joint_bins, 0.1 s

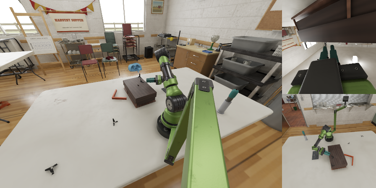R joints 49 51 -37 110 41 141 -30, 283 -318 127, 94 32 -13, -33 95 0, 12. Camera 16 421 561, 33 -73 -60, -91 -41 0

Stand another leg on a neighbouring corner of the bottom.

126 129 128 128 130 127 128 31
